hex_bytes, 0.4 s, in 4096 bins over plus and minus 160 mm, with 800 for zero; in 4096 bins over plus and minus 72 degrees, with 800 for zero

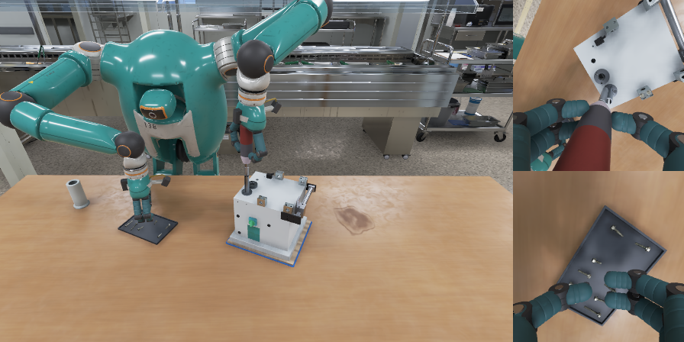R -322 568 645, 0 100 0, 21 0 -98, 12, tips 0 -15 129, 12 14 130, -12 13 130. L -22 346 619, -8 99 12, 54 15 -83, 21, tips 0 19 129, 12 -17 131, -12 -21 130. Base. Camera 607, 0 54 84, 100 0 0

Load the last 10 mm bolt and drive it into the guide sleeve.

800800800800800800E848008008008008008008008008007FC80783D800800800F39800800800800800800800800800800800800
